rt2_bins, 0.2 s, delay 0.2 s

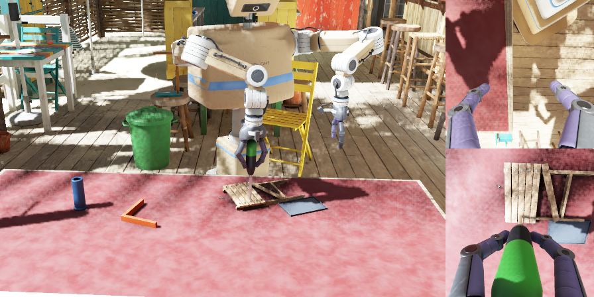R 425 -212 167, -3 -2 -100, 15 99 -2, 28, tips 0 -23 146, 0 22 146. L 345 235 151, 0 0 -100, -89 45 0, 100, tips 0 58 146, 0 -58 147. Base. Camera 1710 -998 828, -82 43 -37, 46 89 0

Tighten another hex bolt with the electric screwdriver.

0 131 127 128 128 128 128 229 128 128 128 128 128 128 128 128 128 128 128 128 53 128 128 128 128 128 128 128 128 128
